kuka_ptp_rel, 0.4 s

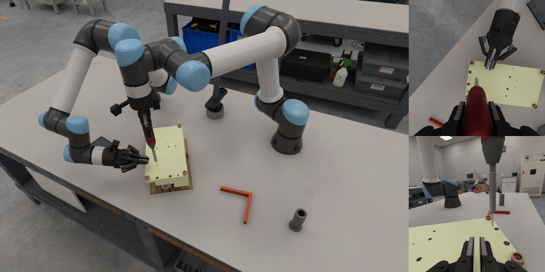R joints 1 36 92 56 26 20, 544 -64 136, -44 89 -14, 90 43 -5, 8. L joints 28 18 71 89 90 -19, 543 6 335, 0 0 -100, -73 -68 0, 33. Camera 1020 484 911, -63 -35 -69, -46 89 -2

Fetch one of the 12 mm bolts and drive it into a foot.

R: PTP_REL {A1 -5.98, A2 -9.34, A3 13.58, A4 26.55, A5 3.79, A6 28.20}
R: GRIP(9.0)
L: PTP_REL {A1 -1.85, A2 1.50, A3 2.43, A4 4.14, A5 -0.54, A6 -1.86}
L: GRIP(23.8)
